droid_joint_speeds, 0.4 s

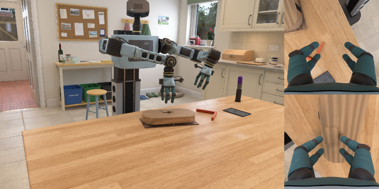R joints 92 18 -104 89 92 -76 89, 466 -21 887, 1 0 -100, 95 -30 0, 42, tips 19 -29 131, 19 29 131, -19 29 131, -19 -29 131. L joints 40 69 -39 107 96 -98 3, 403 294 929, -17 -30 -94, -87 50 0, 62, tips 18 39 131, 19 -39 131, -19 -39 131, -19 39 131. Torso joints 688. Base. Camera 1449 -787 1228, -83 50 -25, 51 86 2

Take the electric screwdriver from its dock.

[0.02, 0.00, 0.02, 0.00, 0.02, -0.02, 0.00, 0.63, 0.000, 0.000, 0.000, 0.000, 0.000, 0.000, 0.000, 0.000, 0.000, 0.000, 0.000, 0.000, 0.03, 0.00, 0.01, 0.01, 0.02, -0.03, 0.02, 0.44, 0.000, 0.000, 0.000, 0.000, 0.000, 0.000, 0.000, 0.000, 0.000, 0.000, 0.000, 0.000, 0.000, 0.000, 0.000, 0.000]
